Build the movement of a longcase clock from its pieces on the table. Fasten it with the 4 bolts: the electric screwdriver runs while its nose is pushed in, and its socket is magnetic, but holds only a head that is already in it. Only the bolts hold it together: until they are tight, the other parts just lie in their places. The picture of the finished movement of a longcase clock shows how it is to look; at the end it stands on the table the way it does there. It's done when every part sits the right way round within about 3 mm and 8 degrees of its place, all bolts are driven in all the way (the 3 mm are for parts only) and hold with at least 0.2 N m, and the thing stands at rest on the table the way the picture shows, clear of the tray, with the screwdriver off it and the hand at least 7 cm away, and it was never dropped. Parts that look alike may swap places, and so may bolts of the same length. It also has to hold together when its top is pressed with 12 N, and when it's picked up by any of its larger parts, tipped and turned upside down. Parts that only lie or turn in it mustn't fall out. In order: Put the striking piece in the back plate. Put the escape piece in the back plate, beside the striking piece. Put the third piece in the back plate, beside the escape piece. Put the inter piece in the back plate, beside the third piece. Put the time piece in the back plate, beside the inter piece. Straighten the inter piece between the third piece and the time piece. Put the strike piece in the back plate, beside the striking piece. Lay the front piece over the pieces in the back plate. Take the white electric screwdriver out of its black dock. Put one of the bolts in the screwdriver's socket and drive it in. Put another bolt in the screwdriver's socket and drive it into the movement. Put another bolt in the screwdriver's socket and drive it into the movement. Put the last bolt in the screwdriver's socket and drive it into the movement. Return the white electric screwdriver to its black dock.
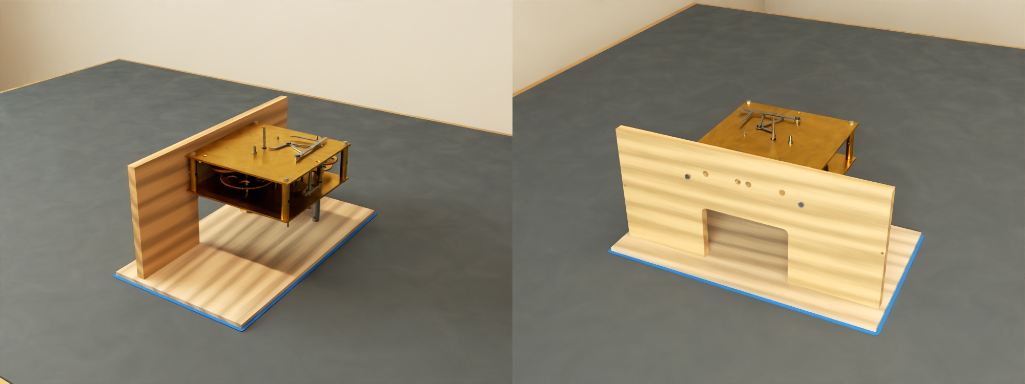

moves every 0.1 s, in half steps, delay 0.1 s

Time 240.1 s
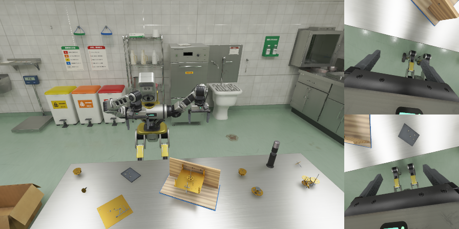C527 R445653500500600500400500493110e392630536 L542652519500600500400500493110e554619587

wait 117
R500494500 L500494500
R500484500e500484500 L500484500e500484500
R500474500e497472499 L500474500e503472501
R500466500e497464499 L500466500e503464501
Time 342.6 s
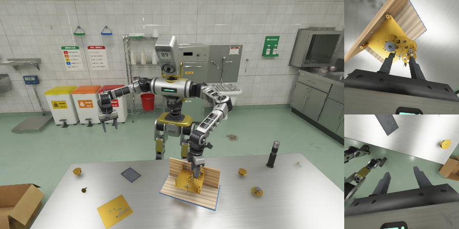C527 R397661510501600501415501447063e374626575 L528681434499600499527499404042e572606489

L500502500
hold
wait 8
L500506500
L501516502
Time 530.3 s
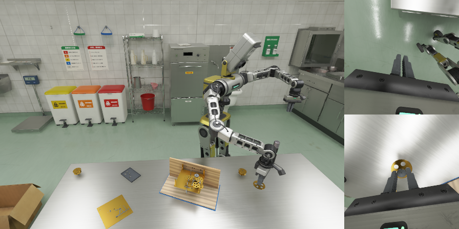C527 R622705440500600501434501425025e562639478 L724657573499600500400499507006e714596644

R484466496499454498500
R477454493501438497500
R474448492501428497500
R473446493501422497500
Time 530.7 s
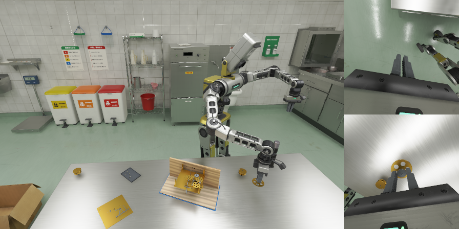C527 R618697438502600501466501406025e558635477 L724657573499600500400499507006e714596644

R474446495499422498500
R473446493498422497500
R474444492498422497500
R474446492498422497500
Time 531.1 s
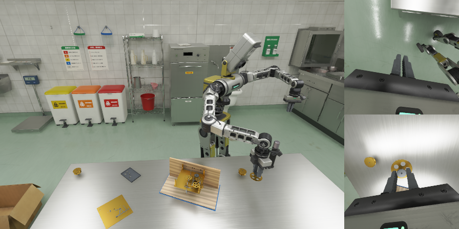C527 R612685437504600501526500403025e550629476 L724657573499600500400499507006e714596644

R475446494498422497500e476468498
R475444494496422498500
R474444492496422498500
R473446490496422498500
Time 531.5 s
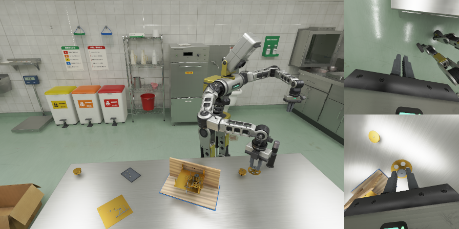C527 R606673436505600501576497435025e545623476 L724657573499600500400499507006e714596644

R475446489495422496500
R476446491495422496500
R476448491496426498500
R480460494496440498500
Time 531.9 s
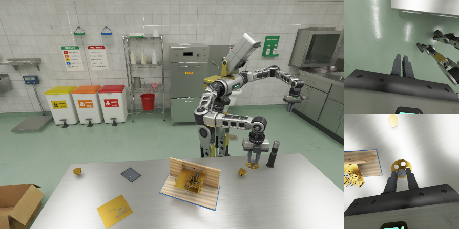C527 R601660433508600501599493489025e540618476 L724657573499600500400499507006e714596644

R484472496496458498500
R492484498497478499500
hold
hold
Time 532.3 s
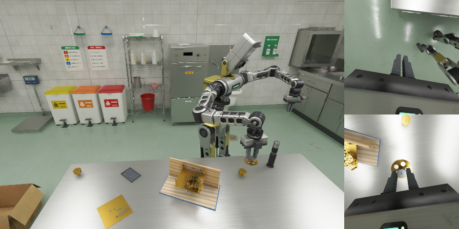C527 R598655433508600501598492516025e539616476 L724657573499600500400499507006e714596644

hold
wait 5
B500500499
R493494500 L499496494500502500500 B500500492
R477494500500504500500 L496496481500504500500 B500500479
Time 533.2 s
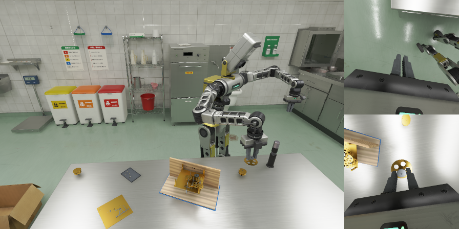C527 R597655433508600501599492515025e539616476 L724657572499600500400499508006e714596644

R455498499500508500500 L492496463500508500500 B500500464
R440502501502510499500 L487498452500510500500 B500500452
R438500505501510497500 L485500453500510500500 B500500442
R445500510500510500500 L485500460500510500500 B500500435
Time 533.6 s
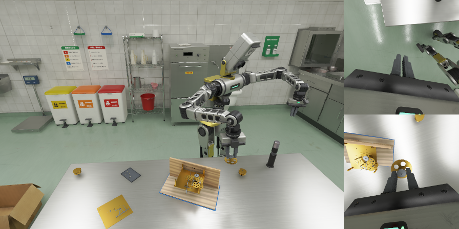C527 R568655435509600500600491497025e520614486 L718657548499600500403499526006e719595624

R458498511500508500500 L485500467500508500500 B500500430
R470500509500506500500 L488500477499506498500 B500500429
R483500506 L494500487 B500500430
R497500502 L499500498 B500500435
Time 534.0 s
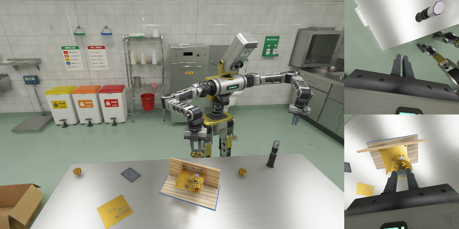C527 R526655448508600497595491470025e493611511 L701657517500600501414500551006e721594590

R511498496501498502500 L507500508500498500500 B500500442
R525498487501496502500 L515500517500496500500 B500500452
R534500479500492500500 L522500524500492500500 B500500464
R545500473500490500500e523510465 L529500532500490500500 B500500477
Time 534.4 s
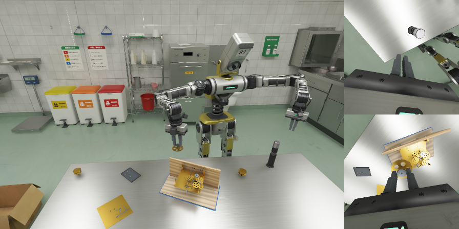C527 R505655460508600497590492457025e481612529 L689657503500600501422500563006e719595569

R550498467500490500500 L533500536500490500500
R553498468498490501500 L536500537498490501500
R546500475498490501500 L529500529501490502500
R526500484 L516500518
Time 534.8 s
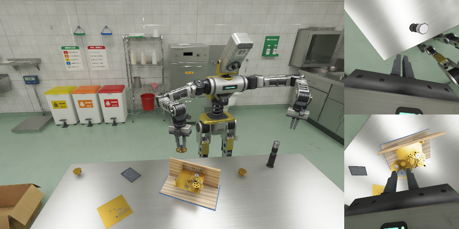C527 R513655455508600497592492462025e484614525 L694657508500600500419500559006e722596573

R508500493 L504500507500498500500e501494509
hold
L500498500
hold
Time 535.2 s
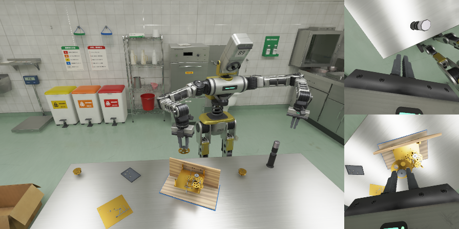C527 R515655454508600496592491463025e486616522 L695657509499600500418499557006e723596576

R500500500
R502506499 L501506502
R500500500 L500500500
hold
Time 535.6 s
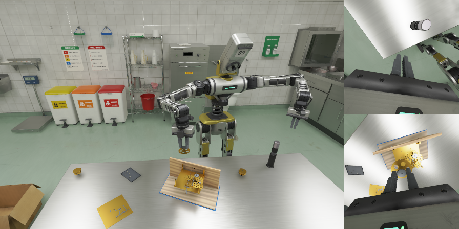C527 R515655454508600497592492463025e486616522 L695657510499600500418499557006e723596576

hold
hold
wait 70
R500508500
R498526501
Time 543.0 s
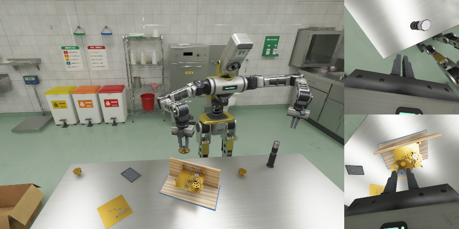C527 R515655454508600496592491463025e486616522 L695657509499600500418499557006e723596576

R498544501
R498560501
R497568499
R497568499
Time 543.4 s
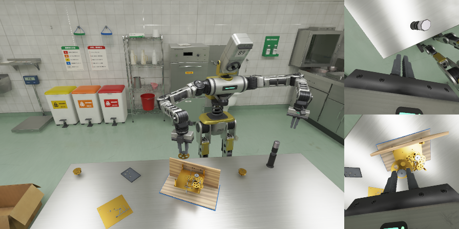C527 R514666454508600497592492463025e486618523 L695657509499600500418499557006e723596576

R499564498
R499556498
R500550500
R500550500
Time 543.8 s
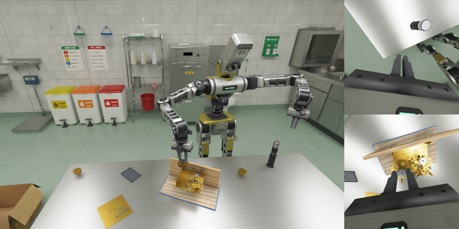C527 R514679454508600497592491463025e486622524 L695657509499600500418499557006e723596576

R498548501
R498538501
R500524500
hold
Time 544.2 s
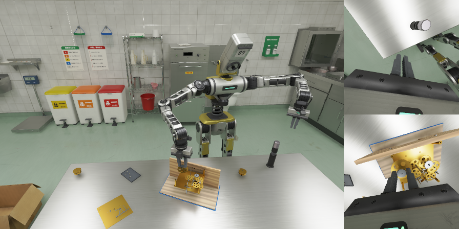C527 R514689454508600497592491463025e487625524 L695657509499600500418499557006e723596576

hold
hold
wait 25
R500502500
R501508502
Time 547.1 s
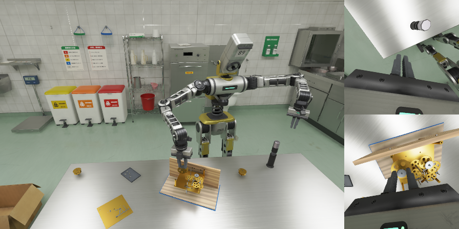C527 R514689454508600496592491463025e487625524 L695657509499600500418499557006e723596576

R503516501
R503520498
R503520493
R506512487
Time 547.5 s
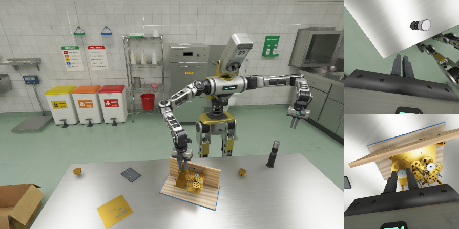C527 R514693453508600497592491463025e487626523 L695657509499600500418499557006e723596576

R509504483
R509502483
R507504489
R503504493
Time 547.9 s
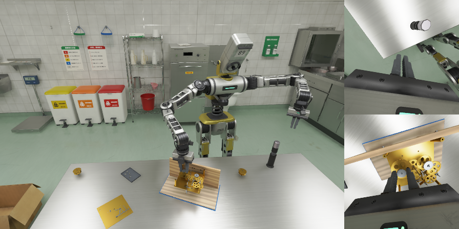C527 R516694450508600496592491463025e490628520 L695657509499600500418499557006e723596576

R502504496
R500504500
R500504500
hold
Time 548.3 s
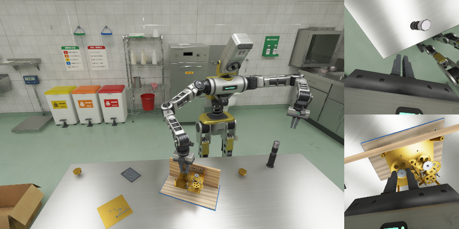C527 R517695450508600496592491463025e491629520 L695657509499600500418499557006e723596576

R500502500
R500504500
hold
hold
hold
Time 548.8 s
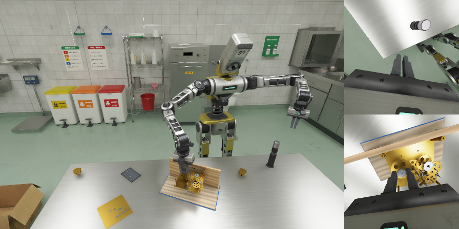C527 R517696450508600496592492463025e492629520 L695657509499600500418499557006e723596576

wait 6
R502500499501500506500
R503502498504500511500
R505502497506500513500
R505502497504500511500
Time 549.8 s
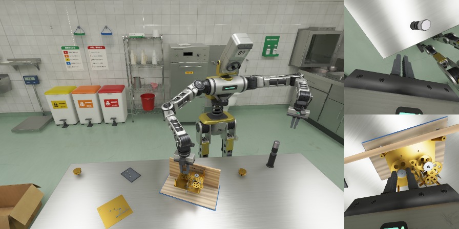C527 R517696449503600498593496463025e493629518 L695657509499600500418499557006e723596576

R503502498502500508500
hold
hold
hold
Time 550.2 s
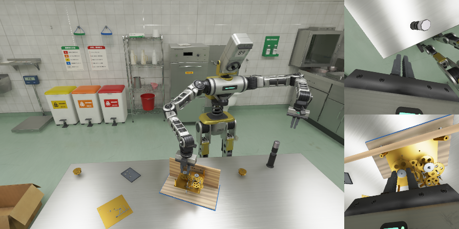C527 R517696449497600501593503462025e495630516 L695657509499600500418499557006e723596576

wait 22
R502502499499500494500
R500502500494500483500
R498500501492516479500
R500500500497548488500e486494511
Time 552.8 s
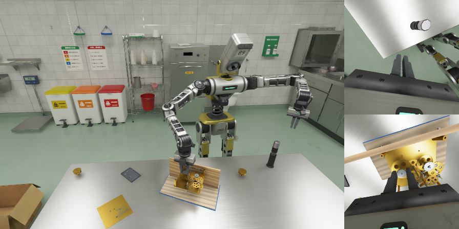C527 R516696449505600498592495461025e493630518 L695657509499600500418499557006e723596576

R502500499504572495500
R502500499505582497500
R502500499505584497500
R502500499505582497500
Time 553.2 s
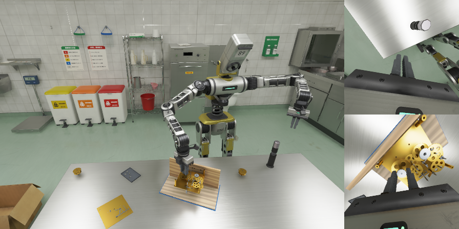C527 R516696450507600497558493419025e492629519 L695657509499600500418499557006e723596576

R502500499505582497500
R502500499505582497500
R503500498504566500500
R503500498504534507500
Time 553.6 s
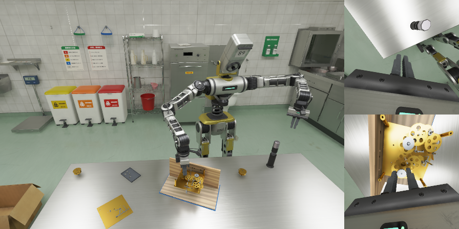C527 R517696450507600497500497400025e492630519 L695657509499600500418499557006e723596576

R505500497506510513500
R505500497506500513500
R503500498503498510500
R503500498
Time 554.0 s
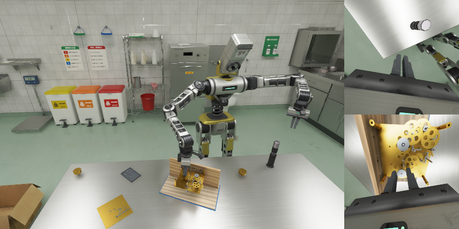C527 R517696449498600501491501400025e495631517 L695657509499600500418499557006e723596576

hold
R503500498500500500500
hold
hold
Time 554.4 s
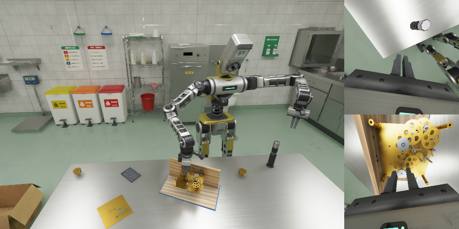C527 R517696449496600502491501400025e496631516 L695657509499600500418499557006e723596576

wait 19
R503500498498498497500
R500500500494500487500
R496500500491500477500
R494500501492502484500
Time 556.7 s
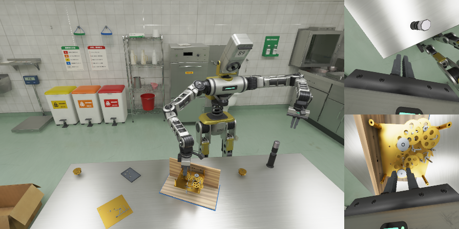C527 R517696449500600500491500400025e495631517 L695657509499600500418499557006e723596576

R497500499497504495500
R501500497501504506500
R504500495504502511500
R505500497504500514500
